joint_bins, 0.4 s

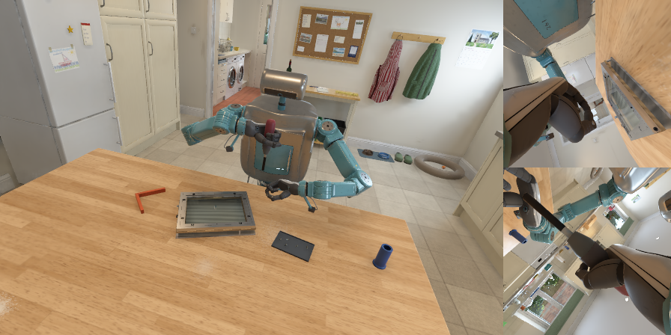R joints 96 24 -55 88 -48 45 48, 572 67 1153, 57 82 -3, -82 57 1, 0, tips 36 62 103, 20 35 71, 6 34 70. L joints 65 40 -49 97 125 -57 -137, 547 44 902, 54 -77 -35, 80 60 -7, 0, tips 18 -39 106, 19 -52 108, 7 -44 70. Torso joints 171. Base. Camera 1406 153 1501, -86 -18 -48, -26 96 10

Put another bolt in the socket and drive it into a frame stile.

128 128 128 127 128 128 128 0 128 128 128 128 128 128 128 128 128 120 112 138 124 135 121 89 0 128 128 128 128 128 128 128 128 128 128 128 128 128
